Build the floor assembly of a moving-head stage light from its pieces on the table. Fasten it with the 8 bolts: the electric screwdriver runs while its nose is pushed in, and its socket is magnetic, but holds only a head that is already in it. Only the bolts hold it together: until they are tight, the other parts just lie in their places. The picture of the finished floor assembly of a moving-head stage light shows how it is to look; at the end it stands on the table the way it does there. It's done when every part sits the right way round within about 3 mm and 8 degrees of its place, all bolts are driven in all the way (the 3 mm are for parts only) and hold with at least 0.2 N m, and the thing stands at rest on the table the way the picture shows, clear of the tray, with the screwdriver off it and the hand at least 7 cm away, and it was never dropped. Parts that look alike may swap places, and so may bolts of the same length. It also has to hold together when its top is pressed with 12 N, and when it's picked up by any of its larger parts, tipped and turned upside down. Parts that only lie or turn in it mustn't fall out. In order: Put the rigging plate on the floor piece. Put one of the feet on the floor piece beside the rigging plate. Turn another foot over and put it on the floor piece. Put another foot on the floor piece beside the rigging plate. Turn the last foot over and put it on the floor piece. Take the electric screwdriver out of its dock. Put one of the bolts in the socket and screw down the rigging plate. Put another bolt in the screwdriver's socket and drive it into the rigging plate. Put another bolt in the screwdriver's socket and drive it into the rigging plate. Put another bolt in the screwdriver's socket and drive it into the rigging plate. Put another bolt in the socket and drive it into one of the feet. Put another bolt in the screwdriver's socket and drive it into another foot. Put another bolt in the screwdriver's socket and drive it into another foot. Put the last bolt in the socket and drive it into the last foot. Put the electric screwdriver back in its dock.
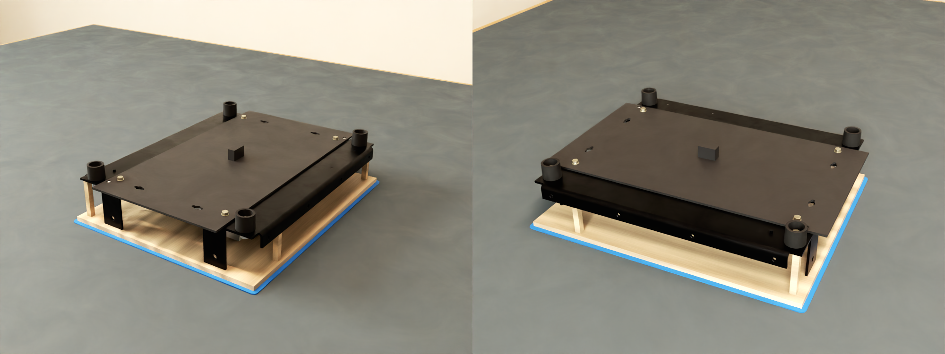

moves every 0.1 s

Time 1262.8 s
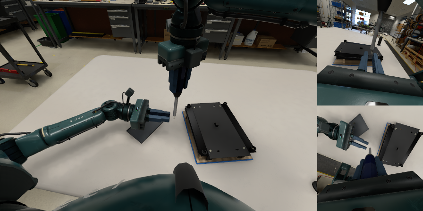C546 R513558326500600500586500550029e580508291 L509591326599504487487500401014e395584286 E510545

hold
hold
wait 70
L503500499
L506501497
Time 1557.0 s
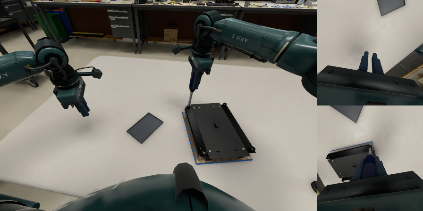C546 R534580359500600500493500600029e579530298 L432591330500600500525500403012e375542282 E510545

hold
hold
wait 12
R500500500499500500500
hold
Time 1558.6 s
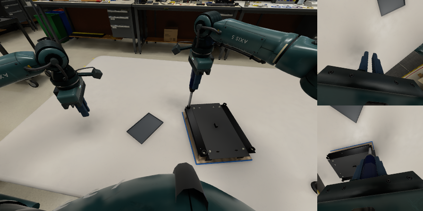C546 R534580359500600500493500600029e579531298 L432591330500600500525500403012e375542282 E510545

hold
hold
hold
hold
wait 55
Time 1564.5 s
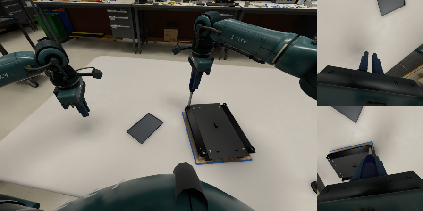C546 R534580359500600500493500600029e579531298 L432591330500600500525500403012e375542282 E510545

hold
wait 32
R501499500
hold
hold
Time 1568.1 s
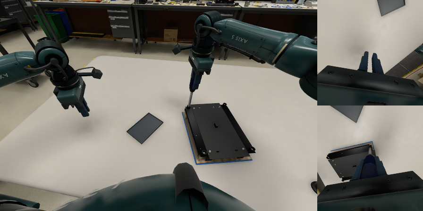C546 R534580359500600500493500600029e579531298 L432591330500600500525500403012e375542282 E510545

hold
R500500500
hold
R501500499
hold
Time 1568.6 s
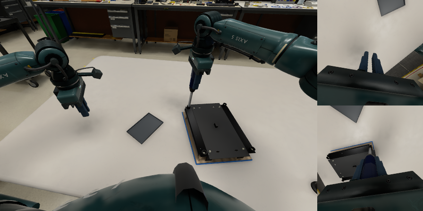C546 R534580359500600500493500600029e579531298 L432591330500600500525500403012e375542282 E510545

R501501500
hold
R500500500
hold
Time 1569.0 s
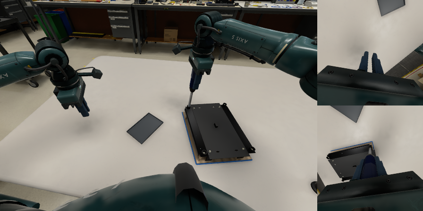C546 R535580359500600500493500600029e579531298 L432591330500600500525500403012e375542282 E510545

hold
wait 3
R500499500
hold
hold
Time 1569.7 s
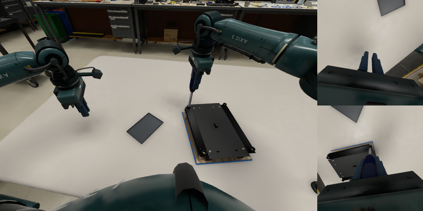C546 R535580359500600500493500600029e578531298 L432591330500600500525500403012e375542282 E510545

hold
hold
hold
hold
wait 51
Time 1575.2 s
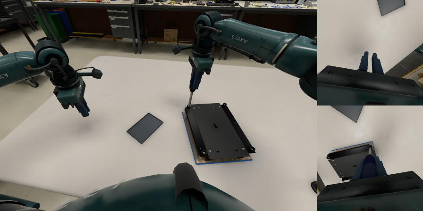C546 R535580359500600500493500600029e578531298 L432591330500600500525500403012e375542282 E510545

hold
hold
hold
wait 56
R501500500
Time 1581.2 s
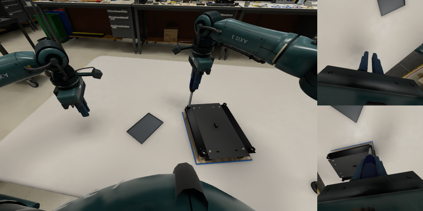C546 R535580359500600500493500600029e578531298 L432591330500600500525500403012e375542282 E510545

hold
hold
R500500500
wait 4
R501500500
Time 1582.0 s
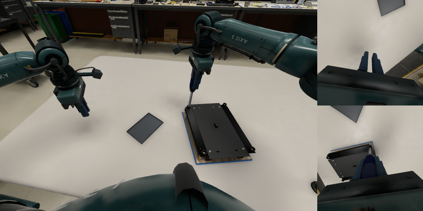C546 R535580359500600500493500600029e579531298 L432591330500600500525500403012e375542282 E510545

hold
R501500501
R500500501
R499500500
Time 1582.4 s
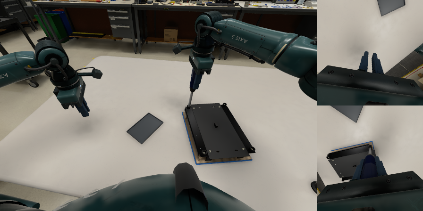C546 R535580359499600499493501600029e578531298 L432591330500600500525500403012e375542282 E510545

R499500499501499499500
R500500499
hold
R501499501
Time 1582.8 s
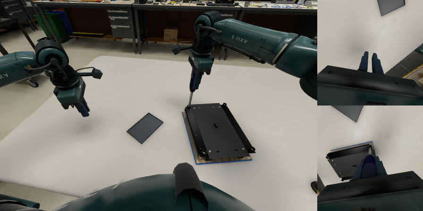C546 R535580359500600500492500600029e579531298 L432591330500600500525500403012e375542282 E510545

R501500501
hold
R500500500
hold
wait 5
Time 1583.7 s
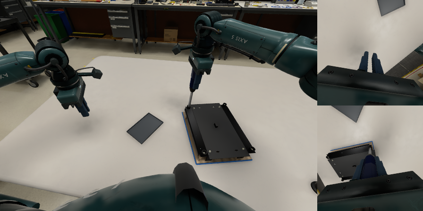C546 R535580359500600500492500600029e578531298 L432591330500600500525500403012e375542282 E510545

Re500507500
hold
hold
hold
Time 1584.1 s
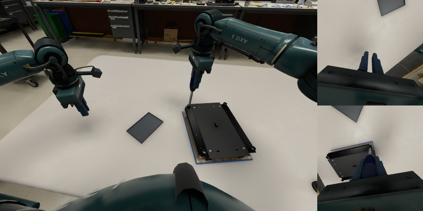C546 R535579359500600500492500600029e578532298 L432590330500600500525500403012e375542282 E510545

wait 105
R500499500
hold
R500498500
R501497500
hold
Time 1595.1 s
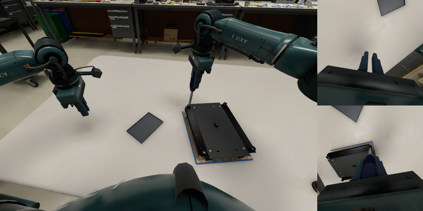C546 R535579359500600500492500600029e578532298 L432590330500600500525500403012e375542282 E510545

hold
hold
hold
hold
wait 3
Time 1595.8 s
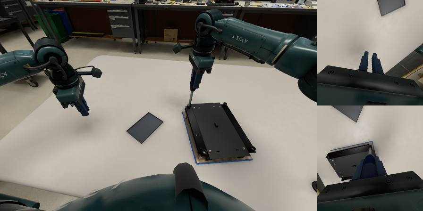C546 R535579359500600500492500600029e579532298 L432590330500600500525500403012e375542282 E510545

R500497500
hold
hold
hold
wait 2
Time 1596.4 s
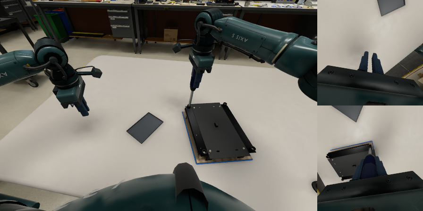C546 R535579359500600500492500600029e578531298 L432590330500600500525500403012e375542282 E510545

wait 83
R499499500
R498499500
hold
hold
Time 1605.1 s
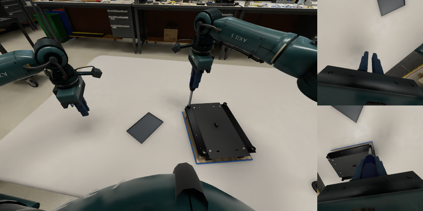C546 R534579359500600500492500600029e578531298 L432590330500600500525500403012e375542282 E510545

R500499499
R500500499
R501501500
hold
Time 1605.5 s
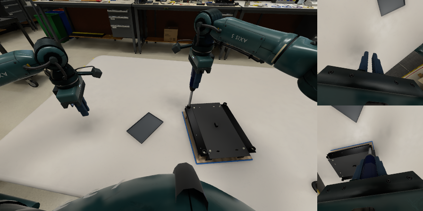C546 R535579359500600500492500600029e578531298 L432590330500600500525500403012e375542282 E510545

R500499500
hold
hold
hold
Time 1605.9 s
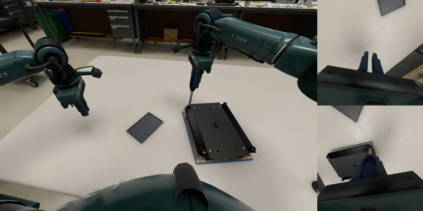C546 R534579359500600500492500600029e578531298 L432590330500600500525500403012e375542282 E510545

hold
hold
hold
hold
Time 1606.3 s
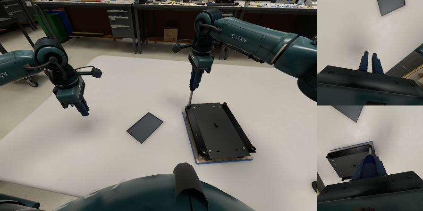C546 R534579359500600500492500600029e578531298 L432590330500600500525500403012e375542282 E510545

hold
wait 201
R500497500
R501493499
R501491499
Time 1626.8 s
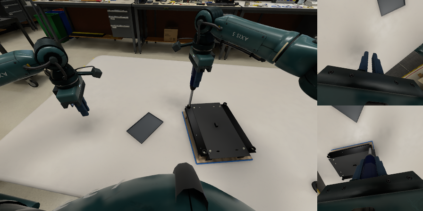C546 R535577359500600500492500600029e578531298 L432590330500600500525500403012e375542282 E510545

R502491500
R502494500
hold
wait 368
R499500500
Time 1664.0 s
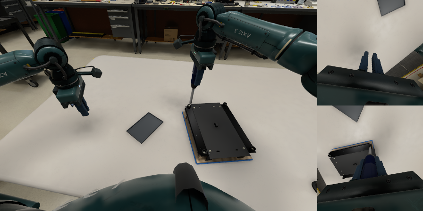C546 R535575359500600500492500600029e579530298 L432590330500600500525500403012e375542282 E510545

R499502501
R499504501
R499505500
R499504500
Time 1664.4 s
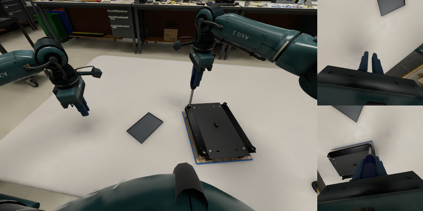C546 R535577359500600500492500600029e578531298 L432590330500600500525500403012e375542282 E510545

R500503501
hold
hold
hold
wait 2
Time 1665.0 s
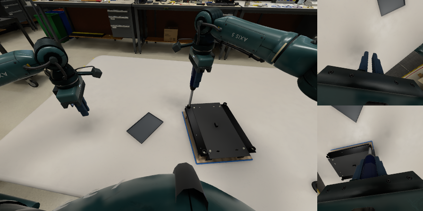C546 R535578360500600500492500600029e578531298 L432590330500600500525500403012e375542282 E510545

hold
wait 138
R500500498
hold
hold
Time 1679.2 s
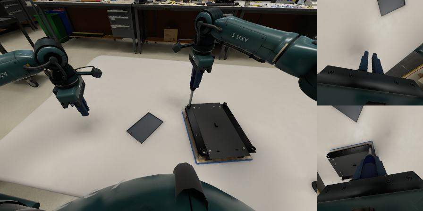C546 R535578359500600500492500600029e578531298 L432590330500600500525500403012e375542282 E510545

R500500500
hold
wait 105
R500500500
hold
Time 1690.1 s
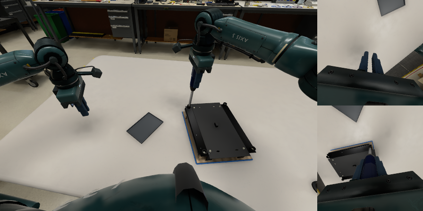C546 R535579359500600500492500600029e578531298 L432590330500600500525500403012e375542282 E510545

R500501500
hold
R499501500
R499500500500498500500
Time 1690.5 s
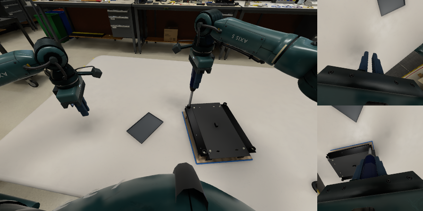C546 R535579359500600500492500600029e578532298 L432590330500600500525500403012e375542282 E510545

R499500500500495500500
R499500500500498500500
R499500500500508500500
R499500500500510500500
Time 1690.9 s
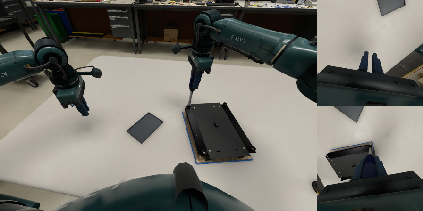C546 R534579359500600500490500600029e578532298 L432590330500600500525500403012e375542282 E510545

R500500500500501500500
R500500500500495500500
hold
hold
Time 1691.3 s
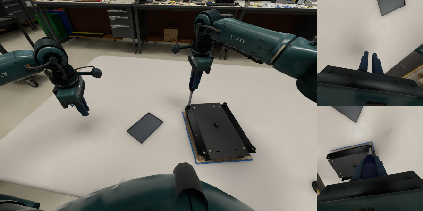C546 R534579359500600500492500600029e578532298 L432590330500600500525500403012e375542282 E510545

hold
hold
hold
hold
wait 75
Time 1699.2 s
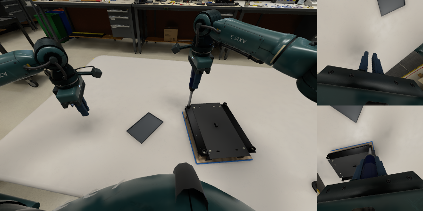C546 R534579359500600500492500600029e578532298 L432590330500600500525500403012e375542282 E510545

hold
hold
hold
hold
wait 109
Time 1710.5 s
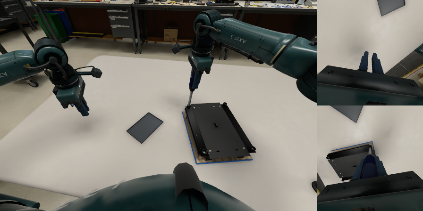C546 R534579359500600500492500600029e578532298 L432590330500600500525500403012e375542282 E510545

hold
hold
hold
hold
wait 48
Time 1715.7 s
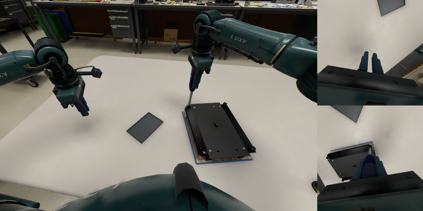C546 R534579359500600500492500600029e578532298 L432590330500600500525500403012e375542282 E510545

hold
hold
hold
hold
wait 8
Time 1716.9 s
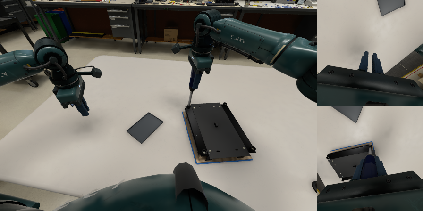C546 R534579359500600500492500600029e578532298 L432590330500600500525500403012e375542282 E510545

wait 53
R500501500
R500503500
R500504500
R500505501
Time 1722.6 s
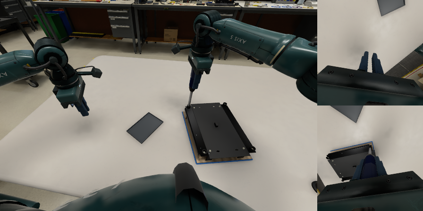C545 R534580359500600500492500600029e578532298 L432590330500600500525500403012e375542282 E510545

hold
hold
hold
hold
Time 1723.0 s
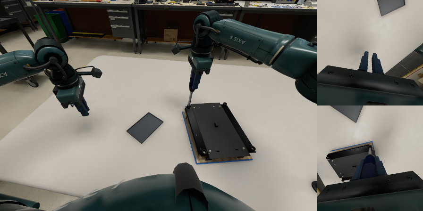C545 R534580360500600500492500600029e578532299 L432590330500600500525500403012e375542282 E510545

hold
R500504500
R501505500
hold
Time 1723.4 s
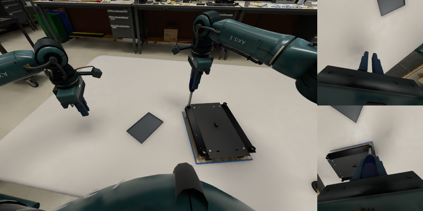C545 R534580359500600500492500600029e578532299 L432590330500600500525500403012e375542282 E510545

R500505500
R500505500
hold
R500506501
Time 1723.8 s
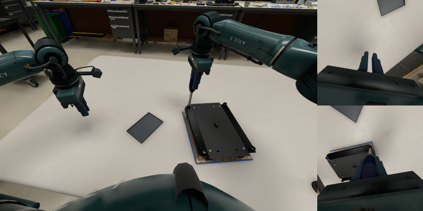C545 R534580359500600500492500600029e578532299 L432590330500600500525500403012e375542282 E510545

hold
hold
hold
R500505500
